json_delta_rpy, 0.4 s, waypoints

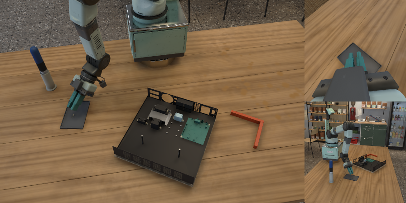R 321 -401 57, 50 -59 -63, -76 -65 0, 12. Camera 1050 -163 892, -64 8 -76, 15 99 -2

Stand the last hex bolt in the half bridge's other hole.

{"arm": {"position": {"x": 7.1, "y": -10.8, "z": -28.5}, "rotation": {"roll": -0.1, "pitch": 0.1, "yaw": 21.8}}}
